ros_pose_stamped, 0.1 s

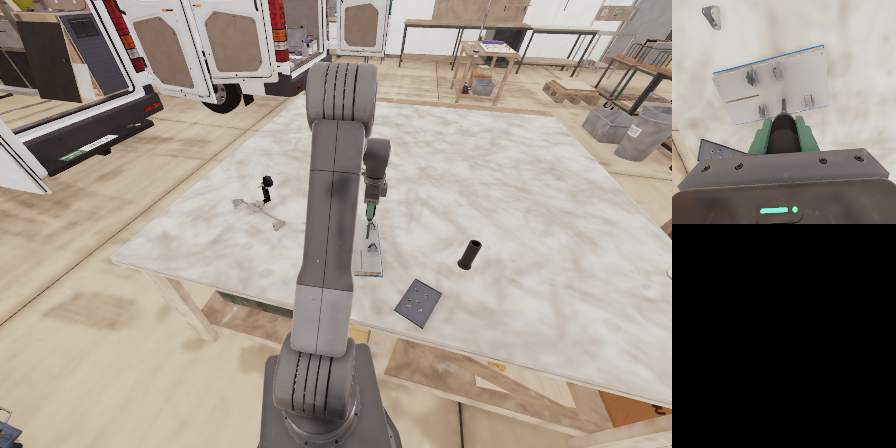R 574 -220 161, 0 1 -100, 95 -31 0, 32. Base. Camera -85 -12 736, 72 -10 -68, -13 -99 0
pose: {position: {x: 0.5736, y: -0.2196, z: 0.1611}, orientation: {x: -0.809, y: -0.588, z: -0.001, w: 0.004}}
gripper: {position: 0.0323}
base: {forward: 0.0000, left: 0.0000, turn_left: 0.000}

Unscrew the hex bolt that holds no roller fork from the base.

pose: {position: {x: 0.5738, y: -0.2201, z: 0.1620}, orientation: {x: -0.646, y: -0.764, z: 0.000, w: 0.004}}
gripper: {position: 0.0000}
base: {forward: 0.0001, left: 0.0002, turn_left: 0.000}
